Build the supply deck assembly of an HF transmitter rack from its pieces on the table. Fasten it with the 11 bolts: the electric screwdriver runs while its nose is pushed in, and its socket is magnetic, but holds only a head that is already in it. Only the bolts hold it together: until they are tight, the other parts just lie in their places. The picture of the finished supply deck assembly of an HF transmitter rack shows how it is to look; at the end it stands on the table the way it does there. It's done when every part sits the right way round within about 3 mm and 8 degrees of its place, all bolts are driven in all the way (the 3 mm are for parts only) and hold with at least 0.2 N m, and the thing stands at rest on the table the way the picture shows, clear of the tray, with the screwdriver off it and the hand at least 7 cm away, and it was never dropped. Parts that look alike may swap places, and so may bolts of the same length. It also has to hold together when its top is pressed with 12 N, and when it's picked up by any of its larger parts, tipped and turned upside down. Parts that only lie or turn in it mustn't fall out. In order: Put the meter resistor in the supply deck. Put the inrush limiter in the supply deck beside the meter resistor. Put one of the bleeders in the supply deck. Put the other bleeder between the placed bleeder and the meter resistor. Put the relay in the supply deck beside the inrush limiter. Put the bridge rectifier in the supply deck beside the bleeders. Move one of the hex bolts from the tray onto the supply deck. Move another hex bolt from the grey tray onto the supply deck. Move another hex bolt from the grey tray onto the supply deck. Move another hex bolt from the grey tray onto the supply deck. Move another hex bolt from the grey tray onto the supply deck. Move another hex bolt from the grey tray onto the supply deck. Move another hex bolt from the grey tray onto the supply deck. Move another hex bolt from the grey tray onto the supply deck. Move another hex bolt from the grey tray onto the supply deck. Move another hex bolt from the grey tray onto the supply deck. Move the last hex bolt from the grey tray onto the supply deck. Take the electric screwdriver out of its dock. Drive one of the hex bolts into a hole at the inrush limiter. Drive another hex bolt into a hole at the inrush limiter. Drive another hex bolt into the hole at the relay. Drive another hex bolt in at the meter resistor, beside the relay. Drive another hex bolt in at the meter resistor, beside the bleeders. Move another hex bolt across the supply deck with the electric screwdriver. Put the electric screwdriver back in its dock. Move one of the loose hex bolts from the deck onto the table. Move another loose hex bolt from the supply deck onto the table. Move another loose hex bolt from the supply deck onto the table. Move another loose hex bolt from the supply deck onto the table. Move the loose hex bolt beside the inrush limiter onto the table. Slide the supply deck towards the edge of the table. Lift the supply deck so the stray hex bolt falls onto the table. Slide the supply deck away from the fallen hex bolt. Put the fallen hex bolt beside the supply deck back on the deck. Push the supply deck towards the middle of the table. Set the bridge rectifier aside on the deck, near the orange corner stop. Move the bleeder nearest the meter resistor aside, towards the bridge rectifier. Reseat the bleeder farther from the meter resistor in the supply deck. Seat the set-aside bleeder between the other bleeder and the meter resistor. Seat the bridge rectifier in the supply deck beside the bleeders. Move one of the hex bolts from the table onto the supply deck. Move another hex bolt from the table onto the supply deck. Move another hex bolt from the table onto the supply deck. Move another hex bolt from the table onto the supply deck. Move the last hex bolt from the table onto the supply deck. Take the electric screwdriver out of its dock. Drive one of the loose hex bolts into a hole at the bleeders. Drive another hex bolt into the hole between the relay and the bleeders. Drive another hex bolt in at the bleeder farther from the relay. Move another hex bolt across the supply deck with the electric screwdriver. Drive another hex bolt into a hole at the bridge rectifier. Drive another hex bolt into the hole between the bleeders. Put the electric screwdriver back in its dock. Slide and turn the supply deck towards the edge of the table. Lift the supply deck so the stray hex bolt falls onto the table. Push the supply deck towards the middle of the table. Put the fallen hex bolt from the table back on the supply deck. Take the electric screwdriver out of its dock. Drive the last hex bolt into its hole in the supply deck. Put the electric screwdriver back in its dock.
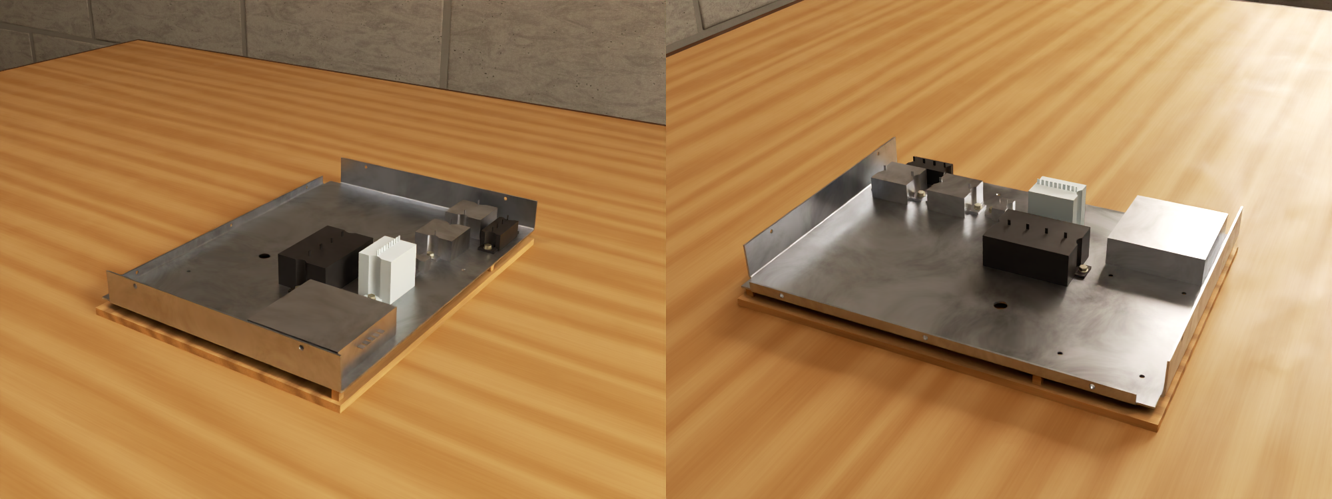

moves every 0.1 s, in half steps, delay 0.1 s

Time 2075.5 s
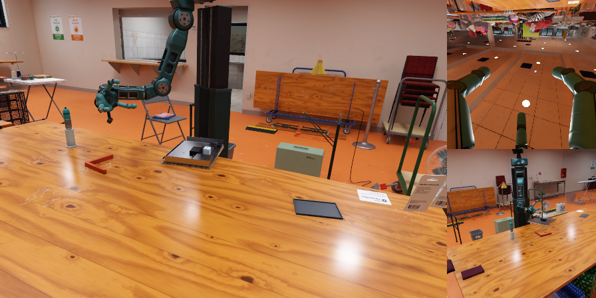C520 R397556536573483434551450570120t500432652i559534653m441534652e422551616

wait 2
R498500501 B498500497
R494500505500502500500 B494500489
R485500513500506500500 B488500479
R477498522500508500500 B482501469
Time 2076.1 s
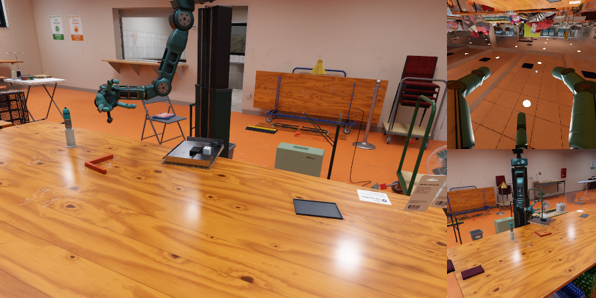C520 R395556539571483432553450569120t500432652i559534653m441534652e423551617

R473498527500508500500 B476501459
R473498527498508501500 B472501451
R476498525498508501500 B467502444
R476498525500508500500 B463502436
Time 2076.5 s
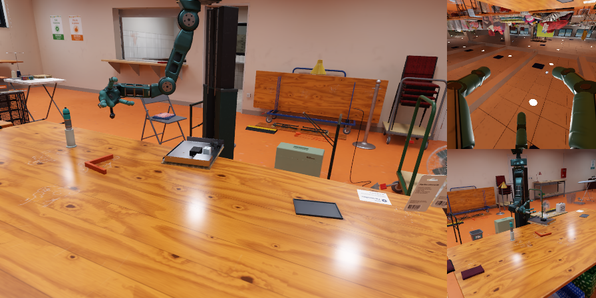C520 R386556559558483420565451558120t500432652i559534653m441534652e428551628

R479498525500508500500 B459503430
R486498524500508500500 B456503425
R489498522500506500500 B454503421
R493500516 B453504419
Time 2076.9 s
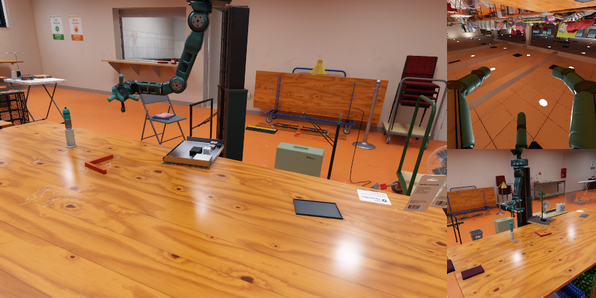C520 R383556592535483408578450539120t500432652i559534653m441534652e440551646

R493500511501502502500 B452504416
R496500508 B452504419
R500500500500502500500 B452504420
B454504422
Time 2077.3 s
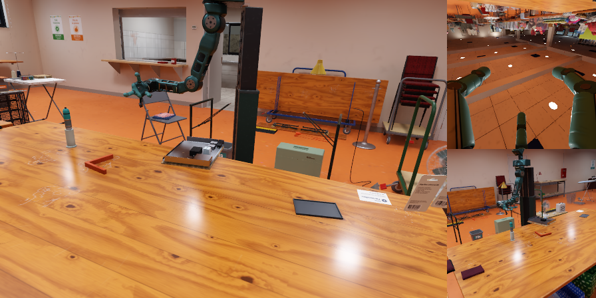C520 R391556625510483402585451517120t500432652i559534653m441534652e460551662

R502500490500498500500 B456503426
R501500486 B459503431
R499502480500496500500 B462503435
R498502478500496500500 B467502442
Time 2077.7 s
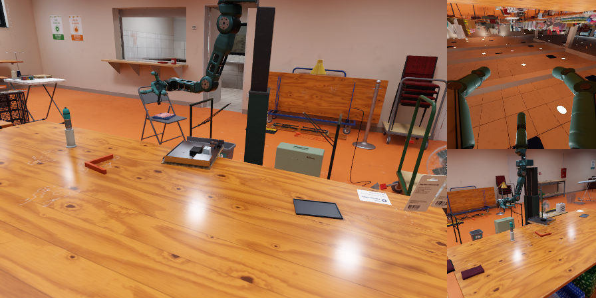C520 R406556648489483402587451499120t500432652i559534653m441534652e482551671

R497500474500494500500 B471502451
R496500467500492500500 B476502460
R495502465500492500500 B481501468
R495502463500492500500 B487501479
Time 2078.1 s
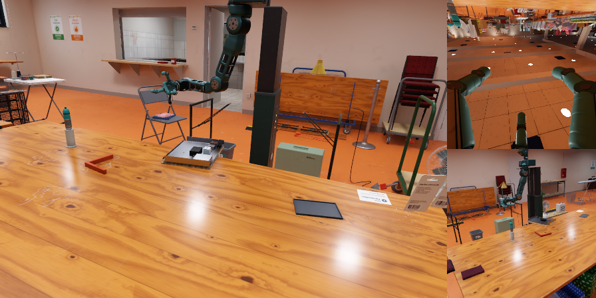C520 R417555656480483403587451491120t500432652i559534653m441534652e497551673

R496502461499492498500 B493501487
R496502464500492497500 B496501494
R496502470502492499500 B491501498
R498500478 B480501498
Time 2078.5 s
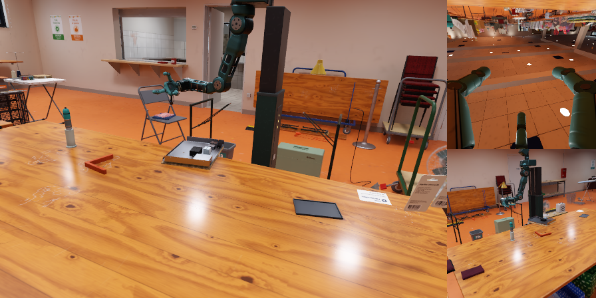C520 R420556651483483403586450493120t500432652i559534653m441534652e501551671

R506498485 B468501501
R511494485498498501500 B457500504
R510494487 B448500505
R502498490500498500500 B441500504
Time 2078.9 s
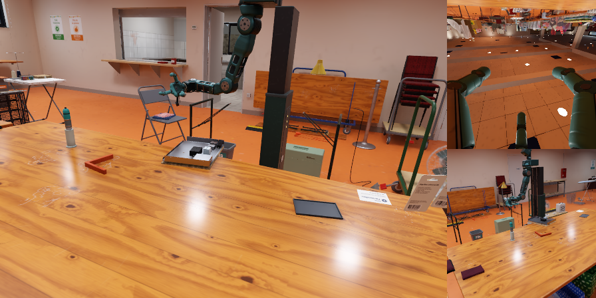C520 R433556644484483403587450495120t500432652i559534653m441534652e512551666

R500500497 B436500503
B433500503
B432500503
R503500503 B433499503
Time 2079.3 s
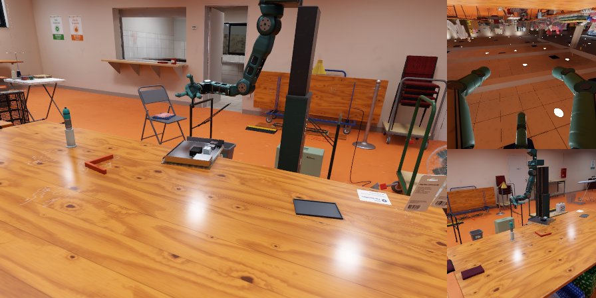C520 R458556634485483403587450495120t500432652i559534653m441534652e536551656

R501500502 B436499503
R498500501 B442499502
R498500504 B449499500
R495502507 B458499500
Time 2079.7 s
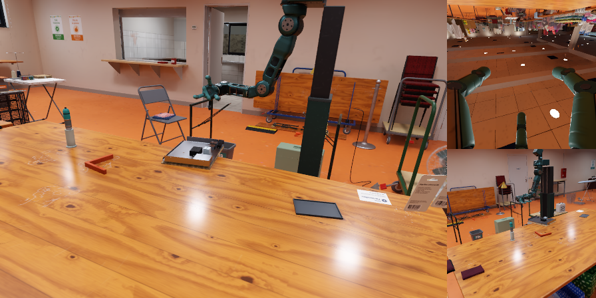C520 R483555623485483403587450495120t500432652i559534653m441534652e561551646

R495502507500502500500 B469499499
B480499499
R495504504
hold
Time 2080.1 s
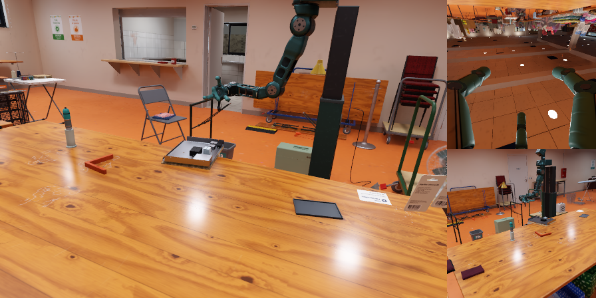C520 R494555620484483403587451495120t500432652i559534653m441534652e574551641

hold
hold
hold
hold
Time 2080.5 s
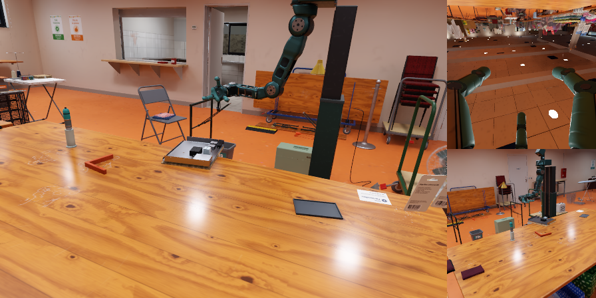C520 R493556621484483403587450494120t500432652i559534653m441534652e574551641

hold
R499500498
hold
hold
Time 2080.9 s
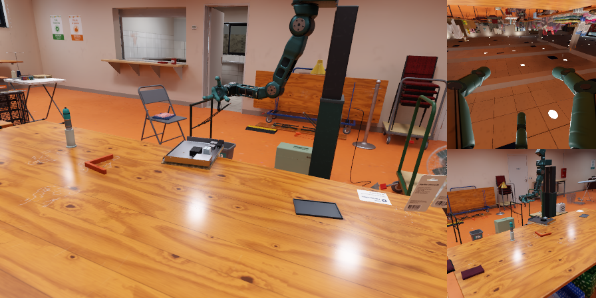C520 R494556620484483403587450494120t500432652i559534653m441534652e575551641

B500500500
hold
hold
hold
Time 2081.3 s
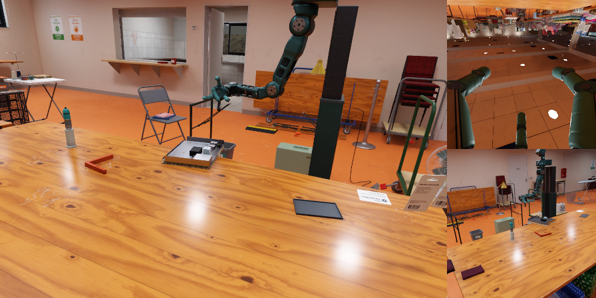C520 R494556620484483403587451494120t500432652i559534653m441534652e575551641

hold
hold
hold
hold
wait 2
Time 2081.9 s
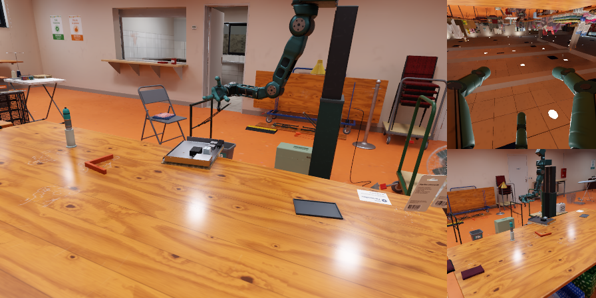C520 R493556620484483403587450494120t500432652i559534653m441534652e575551641

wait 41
R500502500
R500508500e500508500
R500516500e500518500
R500526500e500528500
R500536500e500536500
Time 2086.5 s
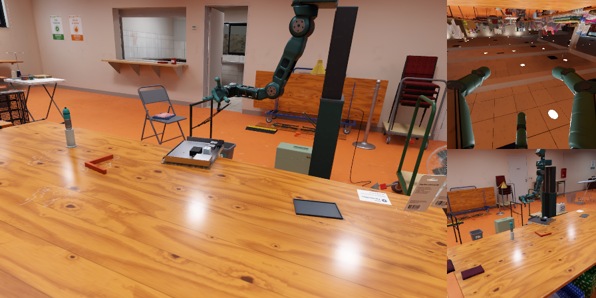C520 R494557620484483403587450494120t500432652i559534653m441534652e575553641

R500544500e500546500
R500550500e500554500
R500556500e500560500
R500564500e500570500
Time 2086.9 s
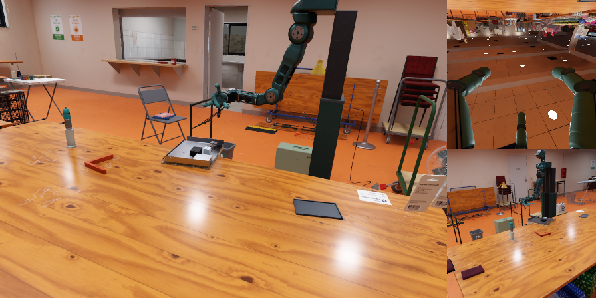C520 R494567620484483403587450494120t500432652i559534653m441534652e575562641

R500570500e500580500
R500572500e500592500
R498574501e500604500
R498576501e500618500
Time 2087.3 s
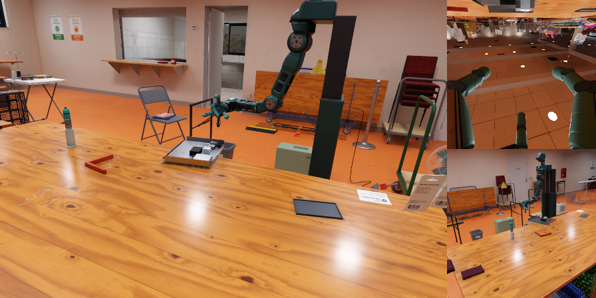C520 R494581620483483403587450494120t500432652i559534653m441534652e575572641

R498578501e502632499
R498578501e502644499
R497576503e503654497
R497572503e503664497
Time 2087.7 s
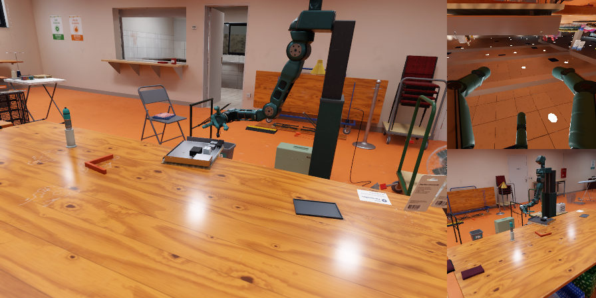C520 R494597620482483403586450493120t500432652i559534653m441534652e574581642

R496566501e505672496
R496562501e506676495
R496556501e506678495
R495550504e507676496
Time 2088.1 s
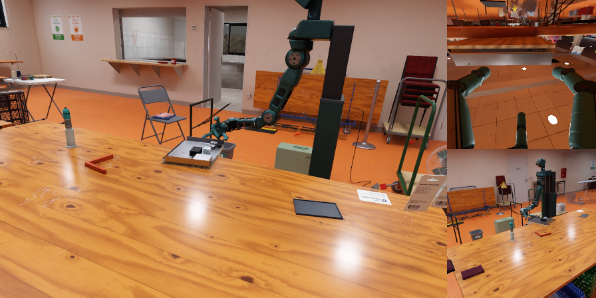C520 R494611620481484403586450492120t500432652i559534653m441534652e574591642

R495542504e507670496
R495532504e507662496
R496522501e506648495
R496514501e505630496
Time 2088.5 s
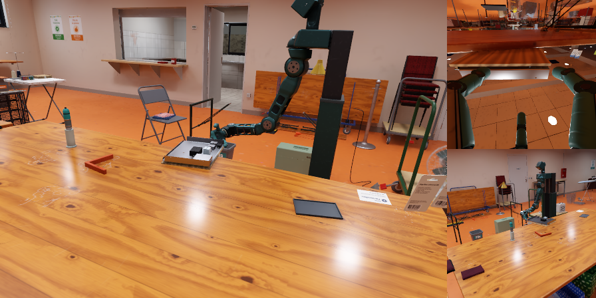C520 R494620620482484403586450492120t500432652i559534653m441534652e574601642

Re505610496
Re503588497
Re502568499
Re500548500
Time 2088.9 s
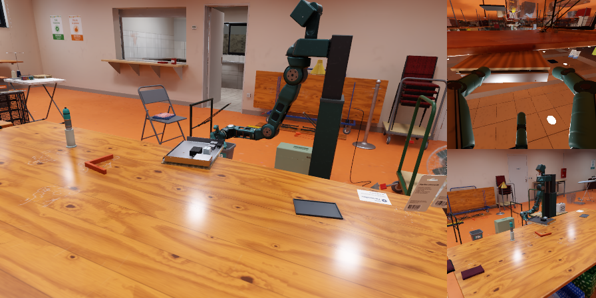C520 R494622620483483403587450493120t500432652i559534653m441534652e574612641

hold
hold
hold
hold
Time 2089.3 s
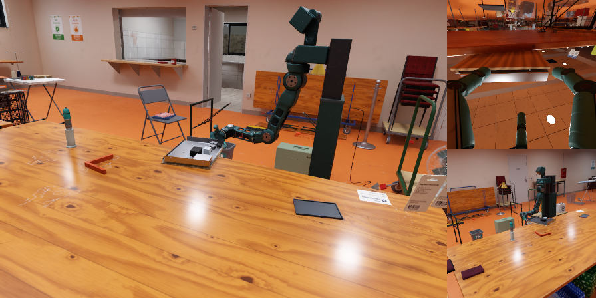C520 R493622620484483403587450494120t500432652i559534653m441534652e575618641

hold
hold
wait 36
R497500497
R492500494500502500500
